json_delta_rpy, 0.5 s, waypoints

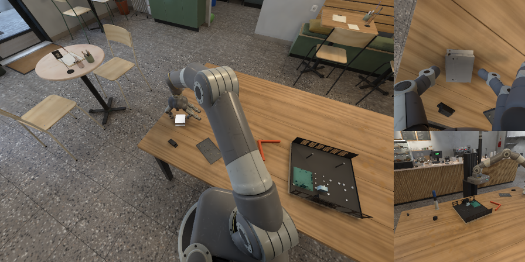R 598 407 46, 0 0 -100, 22 -98 0, 82, tips 0 -54 176, 30 123 158, 0 51 178, -30 123 158. Base. Head 12 56. Camera 10 172 801, 55 12 -83, 21 -98 0

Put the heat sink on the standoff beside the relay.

{"arm": {"position": {"x": 0.2, "y": 0.3, "z": -17.4}, "rotation": {"roll": 0.1, "pitch": -0.4, "yaw": 0.0}, "grip": 0.55, "thumb": {"thumb_x": 0.0, "thumb_y": -0.8, "thumb_z": 0.0}, "index": {"index_x": 0.0, "index_y": 1.9, "index_z": -1.6}, "middle": {"middle_x": 0.0, "middle_y": 0.4, "middle_z": 0.0}, "ring": {"ring_x": 0.0, "ring_y": 1.9, "ring_z": -1.6}}}
